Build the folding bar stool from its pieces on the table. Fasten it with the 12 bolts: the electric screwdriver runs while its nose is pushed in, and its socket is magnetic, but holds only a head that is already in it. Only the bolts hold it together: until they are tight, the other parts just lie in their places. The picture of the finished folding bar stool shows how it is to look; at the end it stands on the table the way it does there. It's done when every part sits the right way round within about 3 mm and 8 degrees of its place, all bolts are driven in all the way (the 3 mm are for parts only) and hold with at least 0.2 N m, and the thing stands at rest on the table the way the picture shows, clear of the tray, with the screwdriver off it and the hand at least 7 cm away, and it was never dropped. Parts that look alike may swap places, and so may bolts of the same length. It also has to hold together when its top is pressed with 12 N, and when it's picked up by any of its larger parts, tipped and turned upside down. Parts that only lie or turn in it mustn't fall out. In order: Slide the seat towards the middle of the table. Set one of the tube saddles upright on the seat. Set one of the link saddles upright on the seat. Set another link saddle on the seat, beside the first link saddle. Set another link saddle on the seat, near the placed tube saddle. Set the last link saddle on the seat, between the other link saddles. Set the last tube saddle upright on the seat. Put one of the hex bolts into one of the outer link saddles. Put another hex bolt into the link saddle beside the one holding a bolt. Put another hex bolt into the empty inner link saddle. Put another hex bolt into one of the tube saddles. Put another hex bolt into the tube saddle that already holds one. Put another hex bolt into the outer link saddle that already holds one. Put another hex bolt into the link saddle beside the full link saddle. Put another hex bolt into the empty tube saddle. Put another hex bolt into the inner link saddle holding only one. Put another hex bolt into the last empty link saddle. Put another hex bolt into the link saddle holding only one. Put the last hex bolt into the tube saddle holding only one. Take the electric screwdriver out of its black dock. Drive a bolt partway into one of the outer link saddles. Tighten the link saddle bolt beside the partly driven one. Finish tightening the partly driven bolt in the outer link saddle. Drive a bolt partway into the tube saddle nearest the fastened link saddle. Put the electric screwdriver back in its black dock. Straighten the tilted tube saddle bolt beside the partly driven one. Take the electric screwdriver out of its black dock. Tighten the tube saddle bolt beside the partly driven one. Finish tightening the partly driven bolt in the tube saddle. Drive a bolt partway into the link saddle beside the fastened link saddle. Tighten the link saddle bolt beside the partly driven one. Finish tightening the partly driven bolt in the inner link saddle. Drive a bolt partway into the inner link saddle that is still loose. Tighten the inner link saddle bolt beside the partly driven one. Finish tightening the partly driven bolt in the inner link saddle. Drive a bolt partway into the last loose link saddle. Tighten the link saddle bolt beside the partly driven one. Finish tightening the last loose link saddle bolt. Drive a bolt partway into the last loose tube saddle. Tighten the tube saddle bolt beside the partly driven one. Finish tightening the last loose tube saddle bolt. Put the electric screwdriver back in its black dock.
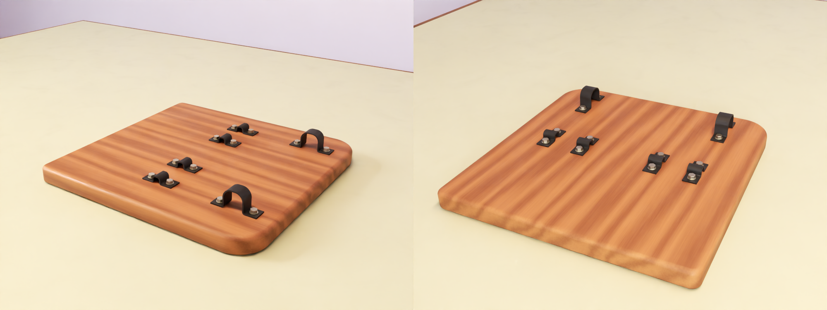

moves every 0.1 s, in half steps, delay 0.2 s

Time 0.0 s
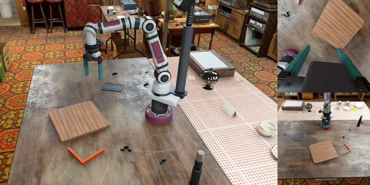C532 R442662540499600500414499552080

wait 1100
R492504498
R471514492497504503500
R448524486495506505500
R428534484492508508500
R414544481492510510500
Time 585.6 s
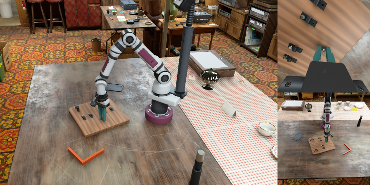C532 R450732538500600500586500448013

hold
hold
hold
hold
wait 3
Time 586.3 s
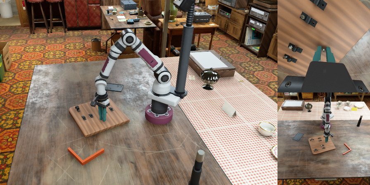C532 R450732538500600500586500448013

hold
hold
hold
hold
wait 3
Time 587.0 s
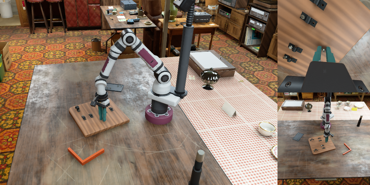C532 R450732538500600500586500448013

hold
hold
hold
hold
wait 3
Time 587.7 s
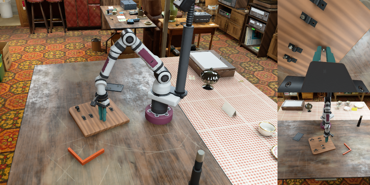C532 R450732538500600500586500448013

hold
hold
hold
hold
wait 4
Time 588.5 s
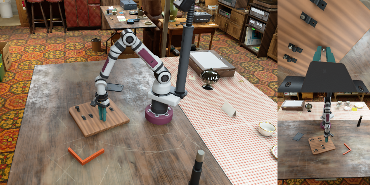C532 R450732538500600500586500448013

hold
hold
hold
hold
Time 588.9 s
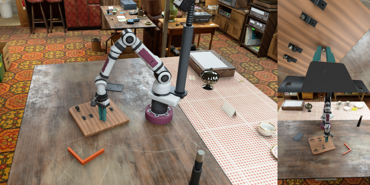C532 R450732538500600500586500448013

hold
hold
hold
hold
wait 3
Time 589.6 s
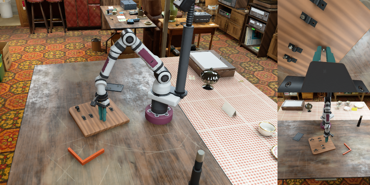C532 R450732538500600500586500448013

hold
hold
hold
hold
hold
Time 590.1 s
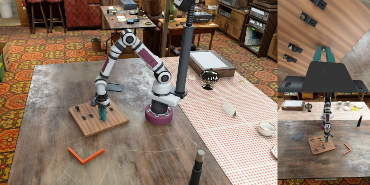C532 R450732538500600500586500448013

hold
hold
hold
hold
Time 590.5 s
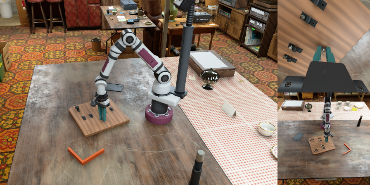C532 R450732538500600500586500448013

hold
hold
hold
hold
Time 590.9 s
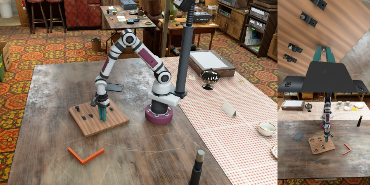C532 R450732538500600500586500448013

hold
hold
hold
hold
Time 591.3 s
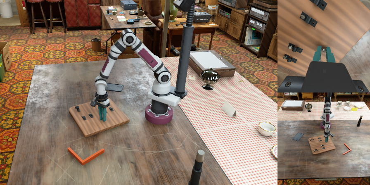C532 R450732538500600500586500448013

hold
R500496500
R500488500
R501472504496498499500
R504458509492496498500
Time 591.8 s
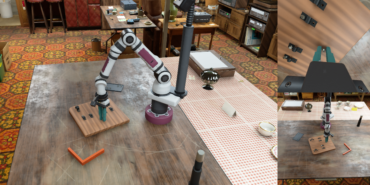C532 R450732538500600501586500448013

R511456515487494495500
R523462517479492493500
R530468513473490492500
R531472507469488493500
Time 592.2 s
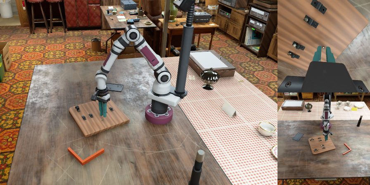C532 R451724540502600495587496451013

R531476501466488497500
R526478493463490500500
R523480489460492506500
R517482487459494509500
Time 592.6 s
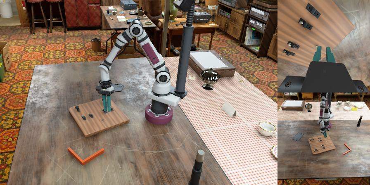C532 R458718541506596474590483460013

R511486488460496514500
R505490489459498518500
R496494491460504522500
R488498497464510525500
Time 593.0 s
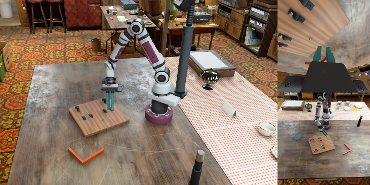C532 R461714539502585447593479470013

R482508506469514528500
R474516515473520529500
R469530522479524528500
R468544526486524526500
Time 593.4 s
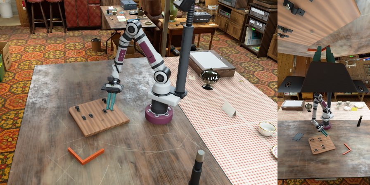C532 R459713538484566427594487469013

R474548515494518517500
R484544499498510508500
R493530494
hold
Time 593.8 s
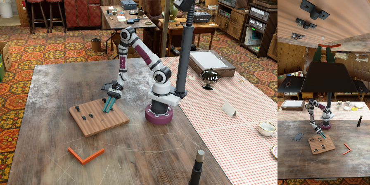C532 R453721542462552424589499455013

hold
hold
hold
hold
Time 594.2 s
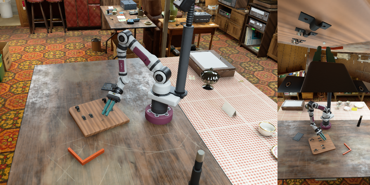C532 R452725542460552424589500453013

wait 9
R498502498
R495508493
R492514488
R489516483
